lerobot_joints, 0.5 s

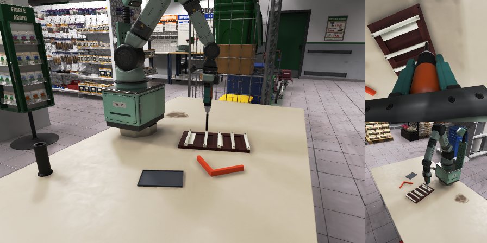R joints -14 28 3 126 -1 29 12, 350 82 189, -5 0 -100, -12 99 1, 36. Camera 700 -980 450, -39 86 -32, 91 41 0
{"j1.pos": -14.4, "j2.pos": 27.7, "j3.pos": 3.4, "j4.pos": 126.2, "j5.pos": -1.5, "j6.pos": 29.1, "j7.pos": 11.7, "grip.pos": 38}

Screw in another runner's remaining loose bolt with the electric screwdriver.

{"j1.pos": -14.4, "j2.pos": 28.2, "j3.pos": 3.3, "j4.pos": 126.3, "j5.pos": -1.6, "j6.pos": 28.4, "j7.pos": 11.8, "grip.pos": 2}
